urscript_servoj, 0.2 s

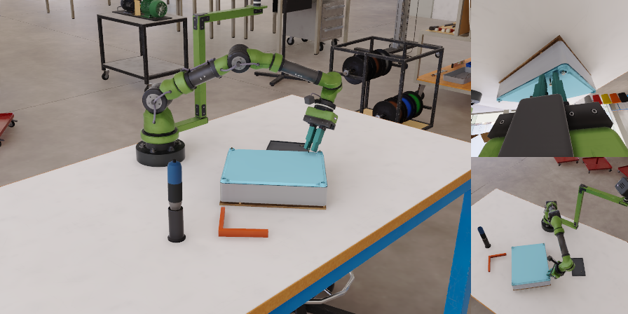R joints -34 57 14 54 -72 111 -85, 450 262 95, 6 -51 -86, 99 16 -2, 14. Camera 1523 -1155 803, -65 65 -39, 71 71 0
servoj([-0.5980, 0.9966, 0.2392, 0.9395, -1.2481, 1.9328, -1.4869])
rq_move(217)

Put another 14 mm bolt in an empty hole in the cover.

sync()
